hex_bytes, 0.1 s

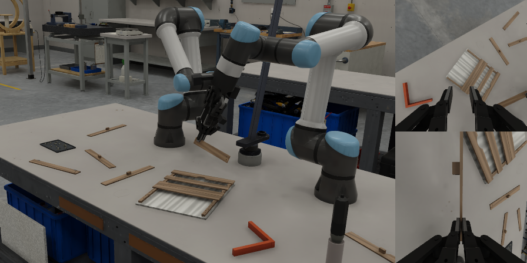R 33 584 1844, -40 89 -23, -76 -46 -46, 3. L 41 365 1364, -36 93 10, -24 -20 95, 32. Camera 698, 1 29 96, 100 -3 0

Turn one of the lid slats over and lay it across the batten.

86C8E07CF94479E8CBFFF7FC8498FA79A8BA949A17
